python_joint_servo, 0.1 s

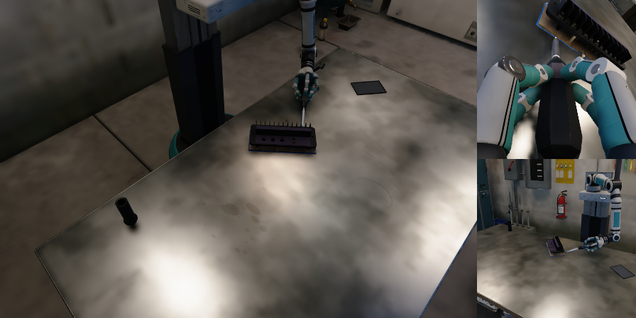R joints -44 86 84 -77 75 -82, 527 123 56, 53 -80 -29, -84 -46 -29, 26, tips 0 -20 145, 20 -6 145, 12 18 146, -13 18 146, -21 -6 145. Torso joints 832. Base. Camera 1103 -917 973, -45 47 -76, 73 69 -1
arm.servo_j([-0.768, 1.509, 1.461, -1.342, 1.309, -1.433])
arm.gripper.move(0.026)
arm.move_thumb(0.000, -0.020, 0.145)
arm.move_index(0.020, -0.006, 0.145)
arm.move_middle(0.012, 0.018, 0.146)
arm.move_ring(-0.013, 0.018, 0.146)
arm.move_little(-0.021, -0.006, 0.145)
torso.move(0.832)
base.move(0.000, 0.000, 0.000)

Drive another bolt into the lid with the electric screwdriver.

arm.servo_j([-0.767, 1.509, 1.460, -1.344, 1.310, -1.435])
arm.gripper.move(0.011)
arm.move_thumb(-0.003, 0.003, 0.130)
arm.move_index(-0.013, 0.002, 0.122)
arm.move_middle(-0.020, -0.010, 0.113)
arm.move_ring(0.014, -0.016, 0.108)
arm.move_little(0.016, 0.013, 0.111)
